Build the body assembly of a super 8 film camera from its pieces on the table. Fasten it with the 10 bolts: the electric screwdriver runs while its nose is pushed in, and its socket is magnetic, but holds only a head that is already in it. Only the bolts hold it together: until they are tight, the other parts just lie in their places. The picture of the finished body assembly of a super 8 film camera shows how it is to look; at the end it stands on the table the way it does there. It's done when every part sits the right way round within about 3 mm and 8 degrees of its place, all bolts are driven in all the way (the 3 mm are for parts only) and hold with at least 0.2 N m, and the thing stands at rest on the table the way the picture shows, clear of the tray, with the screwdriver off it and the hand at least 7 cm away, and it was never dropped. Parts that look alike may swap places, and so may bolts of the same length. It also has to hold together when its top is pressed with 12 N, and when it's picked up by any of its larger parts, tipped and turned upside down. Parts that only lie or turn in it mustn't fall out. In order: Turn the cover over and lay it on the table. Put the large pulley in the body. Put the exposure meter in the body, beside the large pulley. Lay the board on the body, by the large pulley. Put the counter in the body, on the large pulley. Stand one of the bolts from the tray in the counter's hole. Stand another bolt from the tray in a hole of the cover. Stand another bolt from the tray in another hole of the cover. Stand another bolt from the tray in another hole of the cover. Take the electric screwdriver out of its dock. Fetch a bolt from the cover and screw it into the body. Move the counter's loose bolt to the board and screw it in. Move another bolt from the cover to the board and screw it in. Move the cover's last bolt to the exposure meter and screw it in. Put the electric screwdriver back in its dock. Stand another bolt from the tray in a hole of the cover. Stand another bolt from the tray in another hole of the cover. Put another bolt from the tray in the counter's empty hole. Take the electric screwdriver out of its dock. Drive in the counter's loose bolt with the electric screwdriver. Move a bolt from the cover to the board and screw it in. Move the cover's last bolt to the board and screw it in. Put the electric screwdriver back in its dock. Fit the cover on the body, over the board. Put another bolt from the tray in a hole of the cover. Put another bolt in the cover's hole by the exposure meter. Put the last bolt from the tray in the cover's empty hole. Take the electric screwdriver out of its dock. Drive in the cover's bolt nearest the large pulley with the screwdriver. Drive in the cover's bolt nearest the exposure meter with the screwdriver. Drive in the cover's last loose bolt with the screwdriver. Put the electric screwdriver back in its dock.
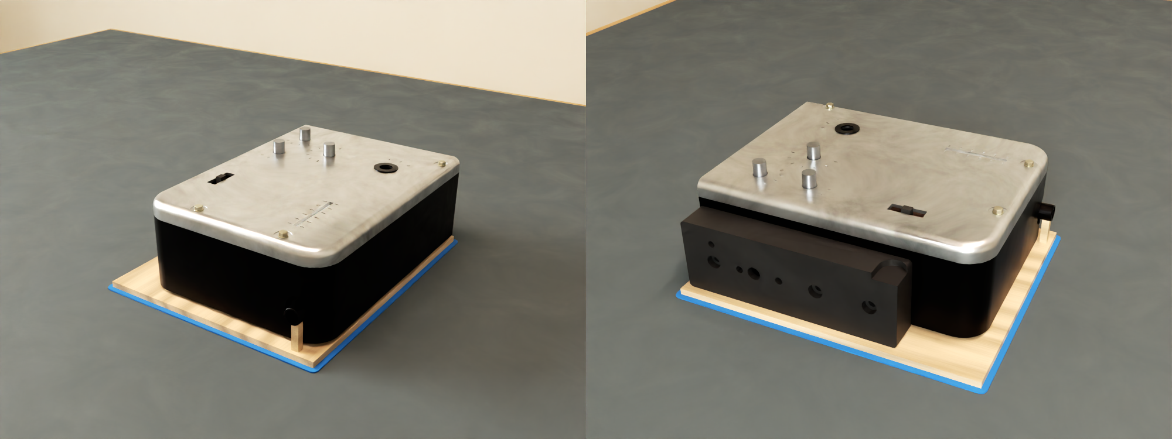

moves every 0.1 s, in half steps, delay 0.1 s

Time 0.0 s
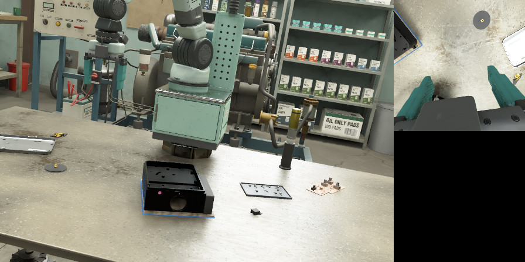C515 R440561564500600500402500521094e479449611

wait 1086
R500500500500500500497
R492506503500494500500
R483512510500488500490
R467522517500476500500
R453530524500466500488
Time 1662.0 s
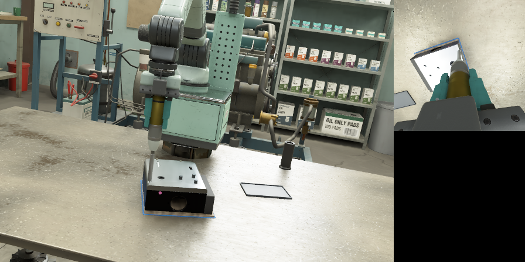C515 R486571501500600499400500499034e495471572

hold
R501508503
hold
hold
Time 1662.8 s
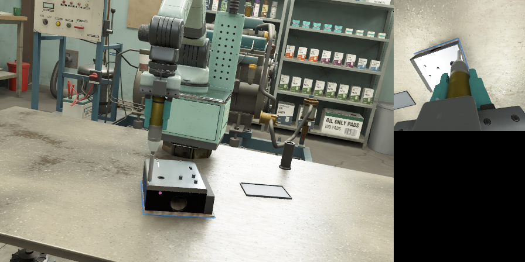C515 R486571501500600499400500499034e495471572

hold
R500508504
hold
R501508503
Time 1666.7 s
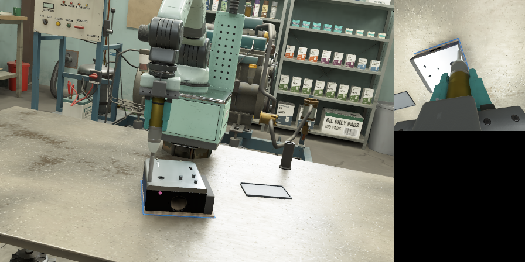C515 R486572501500600499400500499034e495471571

hold
hold
hold
hold
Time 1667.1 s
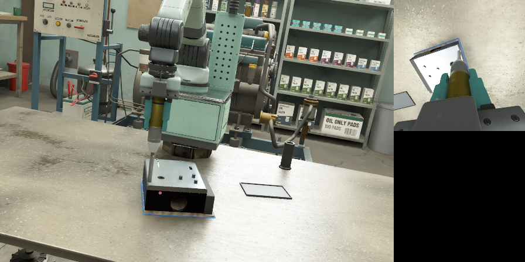C515 R486572501500600499400500499034e495471571

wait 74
R501506503
R501504503
R500502500
R500500500
R500500500
R500498500
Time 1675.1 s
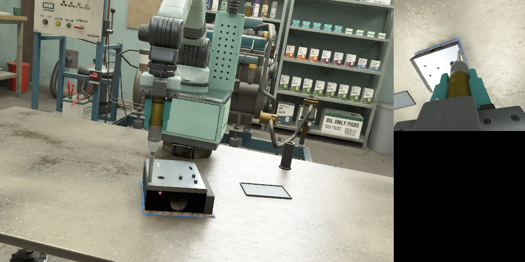C515 R486571501500600500400500499034e495471571

R500496500
R500492500
R500490500
R500488500
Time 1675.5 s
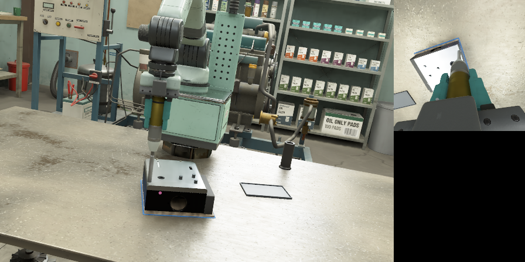C515 R486571501500600500400500499034e495471571

R500490500
R500492500
hold
hold
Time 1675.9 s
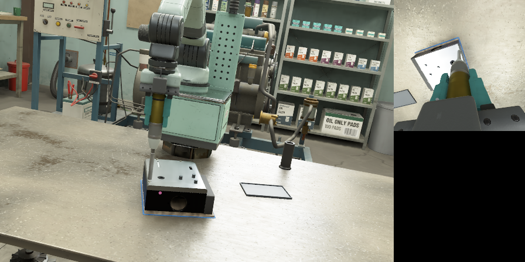C515 R486569501500600500400500499034e495471572

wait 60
R500492500
R500484500
R511474500500498500500
R525468502500494500500
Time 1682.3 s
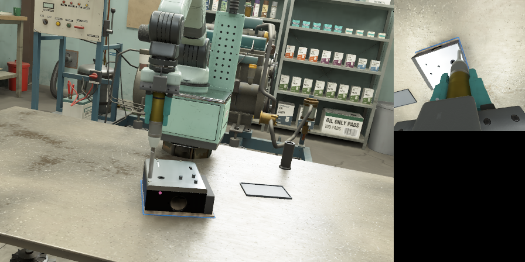C515 R486568501500600500400500499034e495470573

R550466506500490500500
R572470508500488500500
R588476513500484500500
R596482519500482500500
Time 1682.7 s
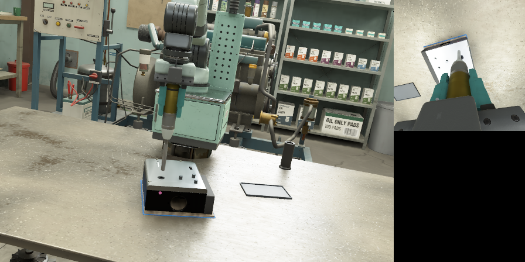C515 R501561503500600500401500489034e502466576

R599486522500480500500
R600486526500480500500
R601486529501480498500
R602486532501480498500
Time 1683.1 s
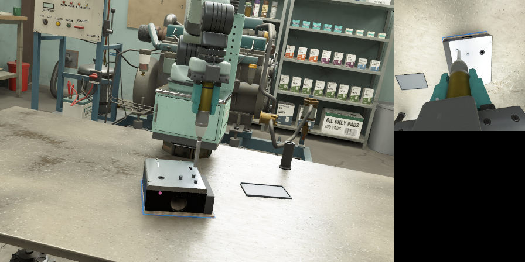C515 R523558509500600500403500474034e510462580

R598490536500480500500
R599492543500478500500
R597496547500478500500
R593496547500480500500
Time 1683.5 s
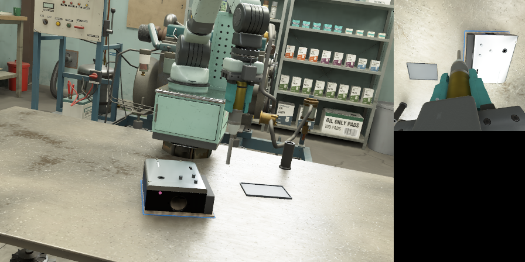C515 R541557517500600500408500461034e517460585

R591496553500480500500
R586496558500478500500
R583494561500478500500
R582492564501478498500
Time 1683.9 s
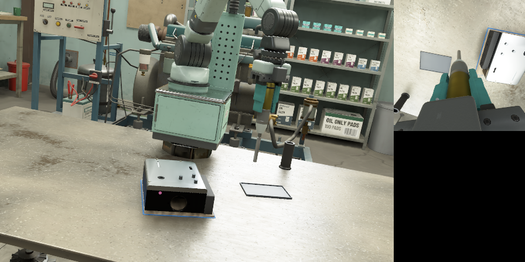C515 R563556530500600500416500445034e524458590

R576496568500478500500
R577502575502478501500
R572502578502478501500
R566500580501478498500
